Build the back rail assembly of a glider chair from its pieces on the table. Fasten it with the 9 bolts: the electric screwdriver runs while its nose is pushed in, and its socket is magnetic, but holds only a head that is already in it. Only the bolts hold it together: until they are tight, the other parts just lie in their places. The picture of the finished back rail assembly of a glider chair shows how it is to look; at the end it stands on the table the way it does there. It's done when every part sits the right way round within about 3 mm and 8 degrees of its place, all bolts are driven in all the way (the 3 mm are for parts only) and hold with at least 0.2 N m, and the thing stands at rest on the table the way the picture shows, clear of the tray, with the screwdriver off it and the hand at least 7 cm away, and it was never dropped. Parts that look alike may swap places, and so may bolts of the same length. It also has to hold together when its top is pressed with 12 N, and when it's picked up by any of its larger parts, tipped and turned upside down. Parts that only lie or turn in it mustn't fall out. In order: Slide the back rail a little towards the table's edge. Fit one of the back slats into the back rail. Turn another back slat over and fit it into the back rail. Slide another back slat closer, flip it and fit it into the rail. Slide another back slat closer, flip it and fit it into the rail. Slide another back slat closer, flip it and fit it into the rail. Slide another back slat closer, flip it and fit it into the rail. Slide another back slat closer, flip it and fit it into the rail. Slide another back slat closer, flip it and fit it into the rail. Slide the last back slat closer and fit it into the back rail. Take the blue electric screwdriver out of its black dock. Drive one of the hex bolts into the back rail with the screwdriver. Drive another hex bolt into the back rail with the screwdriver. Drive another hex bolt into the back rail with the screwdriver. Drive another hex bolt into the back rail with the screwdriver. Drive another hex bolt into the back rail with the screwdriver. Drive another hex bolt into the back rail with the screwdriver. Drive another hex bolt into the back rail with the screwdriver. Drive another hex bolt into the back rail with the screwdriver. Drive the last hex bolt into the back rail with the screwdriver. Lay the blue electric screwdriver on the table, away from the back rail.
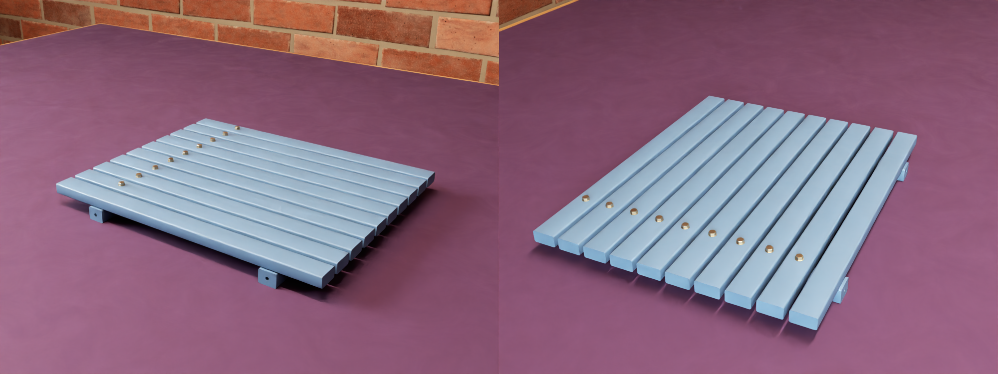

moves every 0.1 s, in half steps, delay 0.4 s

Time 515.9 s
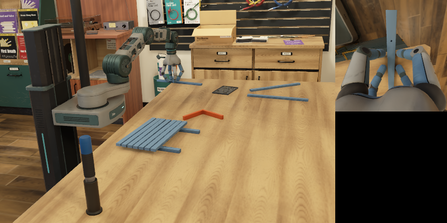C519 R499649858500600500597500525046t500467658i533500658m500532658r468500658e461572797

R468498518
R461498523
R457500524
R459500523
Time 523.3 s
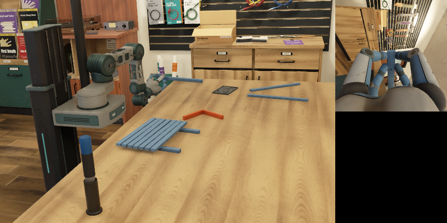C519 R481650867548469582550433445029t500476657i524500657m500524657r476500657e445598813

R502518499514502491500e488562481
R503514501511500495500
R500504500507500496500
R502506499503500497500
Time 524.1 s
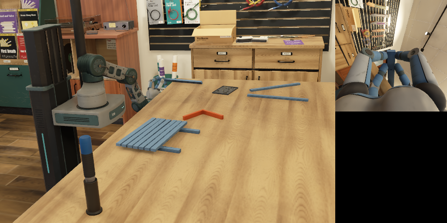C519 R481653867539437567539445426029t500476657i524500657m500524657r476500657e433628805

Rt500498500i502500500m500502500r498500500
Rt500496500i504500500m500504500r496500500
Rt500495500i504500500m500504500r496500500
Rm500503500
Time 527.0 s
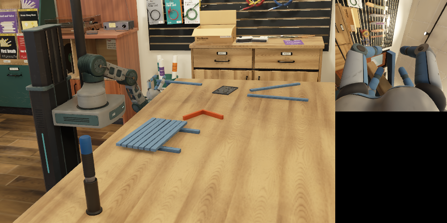C519 R481653867539436566538446425070t500456658i544500658m500544658r456500658e433629805

R493496490461500523500
R492494488454502527500
R493490490447500531500
R493488492445500532500
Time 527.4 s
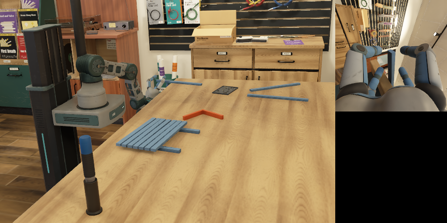C519 R480654866543449574543439433071t500455658i545500658m500545658r455500658e434622807

R498488492456502526500
R499490496467502521500e486424517
R500490500472500517500
R500490500473500515500
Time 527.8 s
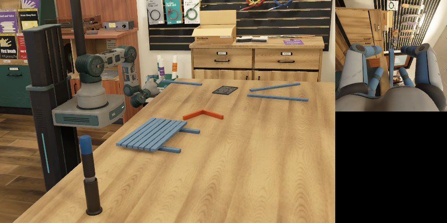C519 R479654864550487586557430457074t500454658i546500658m500546658r454500658e435598810

R502492499477502513500
R502492499482502510500
R504492501486500509500
R502492499486500509500
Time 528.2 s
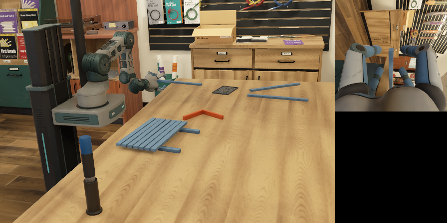C519 R478653863550517585567430475074t500454658i546500658m500546658r454500658e433579814

R499494496486500509500
R492496496484498509500
R494496500482498510500
R498492501478500515500
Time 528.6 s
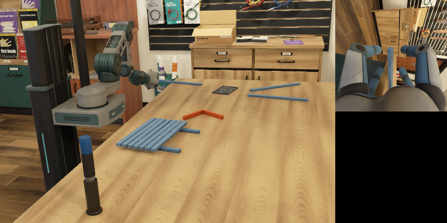C519 R479652863549531582572432483074t500454658i546500658m500546658r454500658e432568812

R501486502462500525500
R505478503448498533500t500501500i499500500m500499500r501500500
R509470501442496537500
R520466502440496537500i497500499m500498499r503500499
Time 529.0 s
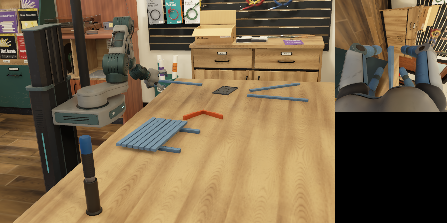C519 R479651862547543577576436490074t500454658i546500658m500546658r454500658e435557799

R539464503442498537500t500506499i490500498m500491498r510500498
R555464502446500534500t500512497i482500495m500482495r518500495
R560472496451500530500t500519494i472500490m500473491r527500491
R556480491457500524500t500515496i479500493m500479494r520500494
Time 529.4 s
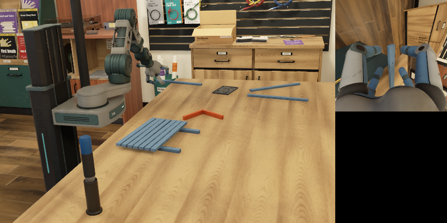C519 R480648862534577555588454510072t500454658i546500658m500546658r454500658e441545781

R550492486466502519500t500495503i510500504m500509504r490500504
R541500485475502514500i518500507r483500507
R534504487482502510500m500517506r483500506
R526502488486502509500t500497501i507500502m500507502r493500502
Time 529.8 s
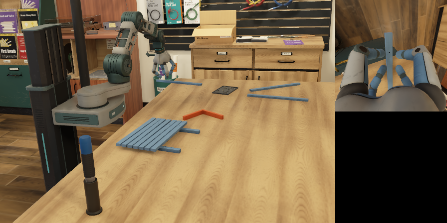C519 R489642860513597522595482524038t500469654i525500652m500526652r475500652e450550785

R518502490489502505500
R513502494493500504500
R509500495
R506500498498500501500
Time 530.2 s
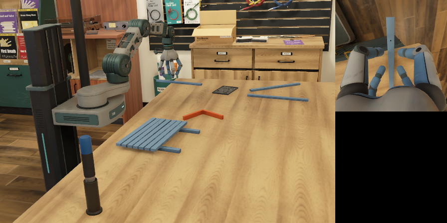C519 R497641857503600505597496525057t500461658i538500657m500538657r463500657e457561793

hold
R500500500
hold
hold
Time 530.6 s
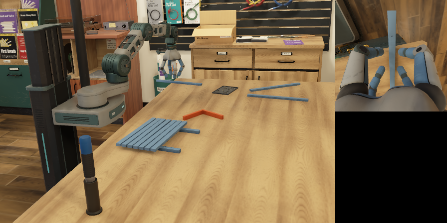C519 R499641855500600501597500526058t500461658i538500657m500538657r462500657e460566795

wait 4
R500504500
R501514502
R499524503500498500500
R499530504
R501528502500498500500
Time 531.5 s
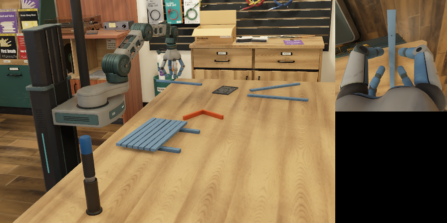C519 R499641855500600500597500525058t500461658i538500657m500538657r462500657e460566795

R501524502
R500520500
R499514498
R499508498500500500500
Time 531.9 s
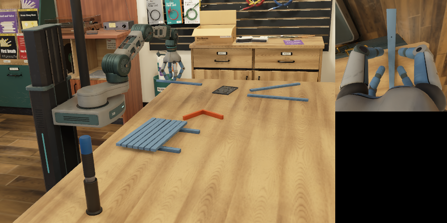C519 R499646856500600500596500526058t500461658i538500657m500538657r462500657e461568796

R500504500
R500504500
hold
hold
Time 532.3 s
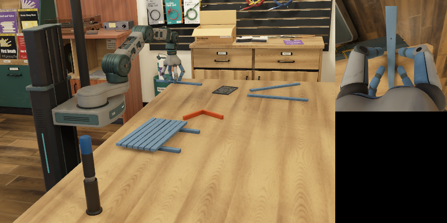C519 R499650856500600500596500527058t500461658i538500657m500538657r462500657e461569797

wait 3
R500500500m500501501
R500496500
R500494500
hold
hold
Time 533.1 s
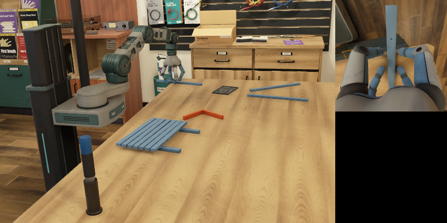C519 R499651856500600500596500527058t500461658i538500657m500538657r462500657e461570797

Rt500505500i496500500m500493499r505500500
hold
Rt500505500i496500500r505500500
Rt500505500i496500500m500495500r505500500
Rt500505500i496500500m500495500r505500500
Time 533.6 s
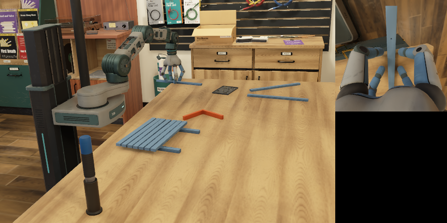C519 R499650856500600500596500527059t500461658i538500657m500539658r462500657e461570797

Rt500505500i496500500r505500500
Rt500505500i496500500m500495500r505500500
Rt500505500i496500500m500495500r505500500
Rt500505500i496500500m500495500r505500500
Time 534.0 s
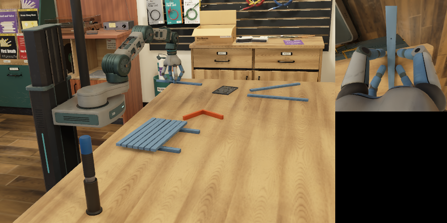C519 R499650856500600500596500527046t500467658i534500657m500533657r467500657e461570797

Rt500505500i496500500m500498500r505500500
Rt500500499i496500500m500501500r505500500
Ri495500500m500500499r500500499
Rt500506498i494500498m500491497r506500497
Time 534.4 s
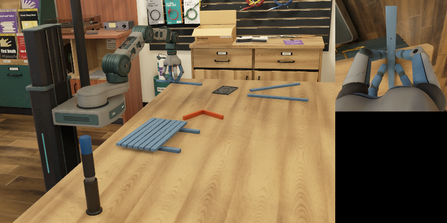C519 R499650856500600500596500527035t500474658i529500657m500527657r473500657e461570797

Rt500511496i488500494m500484494r513500494
Rt500514494i483500491m500480491r519500491
Rt500508497i490500495m500489496r511500496
Rt500504499i495500498m500493497r507500497
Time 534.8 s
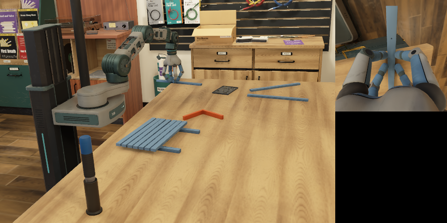C519 R499650856500600500596500527033t500475657i526500658m500527658r475500658e461570797

Ri494500497m500492496
Rt500505498i492500497m500490496r509500496
Rt500506497i491500496m500489495r510500495
Rt500507497i490500496m500488495r511500495
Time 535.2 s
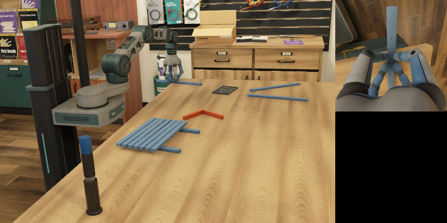C519 R499650856500600500596500527021t500481656i522500655m500521656r480500656e461569797

Rt500508496i489500495m500487494r513500494
Ri487500494m500486493r514500493
Rt500509496m500485493
R501502497
R501498497
R499490498
R500478500
R500468500
R499458498
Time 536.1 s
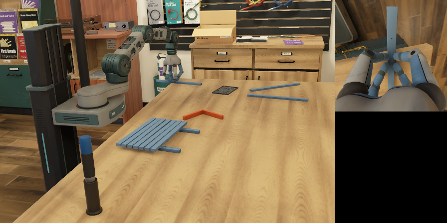C519 R499650856500600500596500527021t500481656i522500656m500521656r480500656e461569797

R500454492500502500500
R500462475500506500500
R502474451500508500500
R503486428500514500500
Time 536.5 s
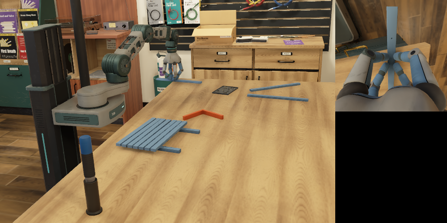C519 R499646856500600500596500527021t500481656i522500656m500521656r480500656e461568796

R502494411498518501500
R502498401498520501500
R503498394500520500500
R502498393500520500500
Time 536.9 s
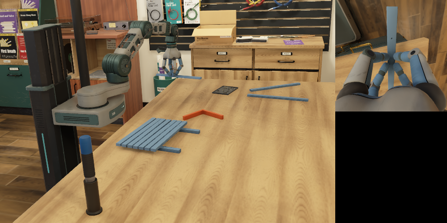C519 R500638851500600500597500523021t500481656i522500656m500521656r480500656e460561791

R502500393498520501500
R503500394499520503500
R504498392499520503500
R504498392498520501500
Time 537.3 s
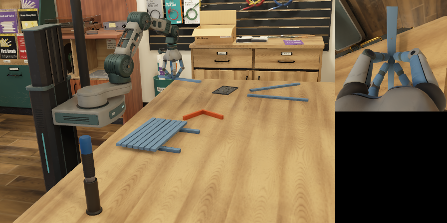C519 R500638831501600500600499510021t500481656i522500656m500521656r480500656e459548776

R502500393498520501500
R502500393498522501500
R502500393498522501500
R503500394498520501500
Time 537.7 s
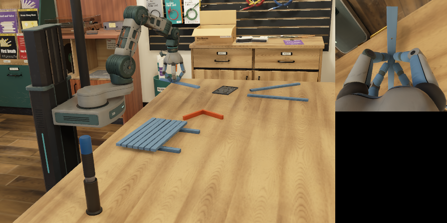C519 R501638808500600501600500495021t500481656i522500656m500521656r480500656e456540761

R503498394498520501500
R504498394500520500500
R505500396500520500500
R504500394499520503500
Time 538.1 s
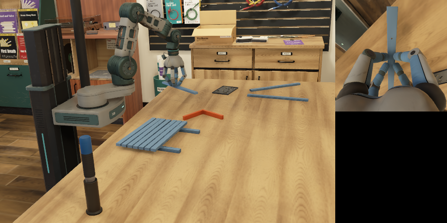C519 R501638786501600500598499480021t500481656i522500656m500521656r480500656e453536747

R504500394499520503500
R504498392498522501500
R504498392498522501500
R503498394498520501500
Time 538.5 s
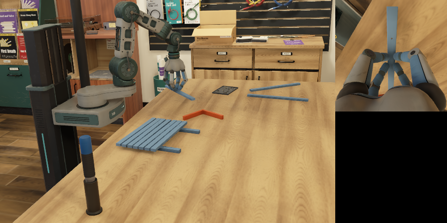C519 R502638763501600500594499465021t500481656i522500656m500521656r480500656e448534734

R503500394500520500500
R503498394500520500500
R503498394498522501500
R503498394498522501500
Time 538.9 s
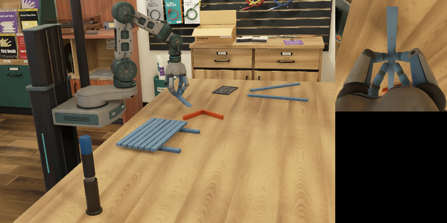C519 R503638741500600500587500451021t500481656i522500655m500521656r480500656e445533724

R503498394498520501500
R503498394500520500500
R503500396500520500500
R503500396497520499500
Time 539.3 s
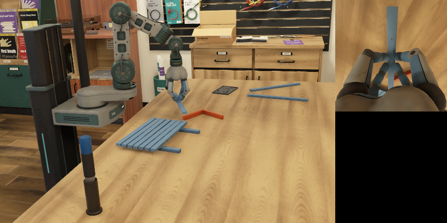C519 R504638718500600500579500439021t500481656i522500655m500521656r480500656e443533716

R503500394497522499500
R503498394498522501500
R504500394500520500500
R504500394499520498500
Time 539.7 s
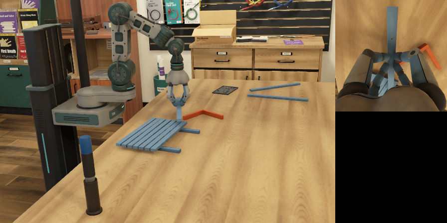C519 R504637696500600501569501428021t500481656i522500655m500521656r480500656e445533708

R503500394497520499500
R501500397498520501500
R502500399498520501500
R504500406500518500500
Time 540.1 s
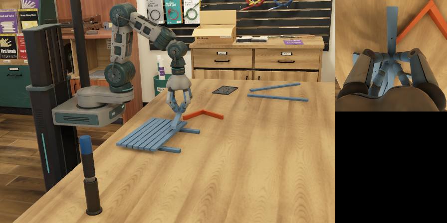C519 R505637674500600500557501418021t500481656i521500655m500521656r480500656e449534698

R505500421499516498500
R504502438497512499500
R502502451497510499500
R502506466498508501500
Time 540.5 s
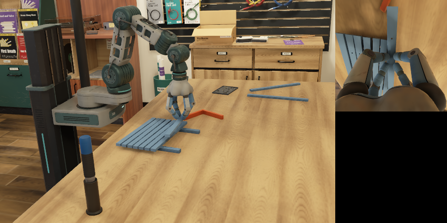C519 R506638652499600500545500411021t500481656i521500655m500521656r480500656e454537687

R501510477
R501512489500502500500
R501510496
R499508498
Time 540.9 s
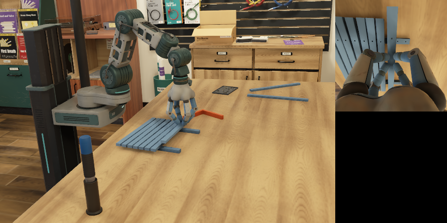C519 R506638638500600500536500407021t500481656i521500655m500521656r480500656e457539678

R500506500
hold
hold
hold
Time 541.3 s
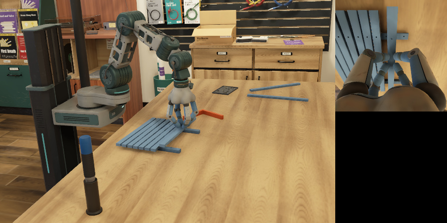C519 R506640635500600500534500406021t500481656i521500655m500521656r480500656e458541676

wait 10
R498500501
R494502502503500503500
R492502502506500505500
R492502502506500506500
R492502502506500506500
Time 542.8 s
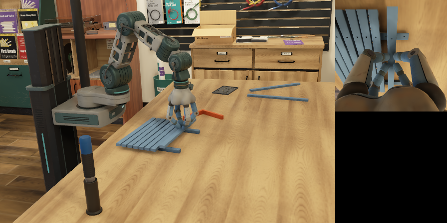C519 R506641635500600500534500406021t500481656i521500655m500521656r480500656e459541675

R494504502504498507500
R494504502504498505500
R494502502503500503500
R494502502503500503500
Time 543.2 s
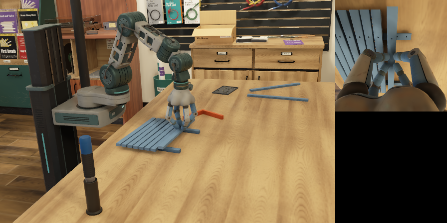C519 R505641635497600503534504406020t500481656i521500655m500521656r480500656e459542674

R498504501
R500506500
R500506500
hold
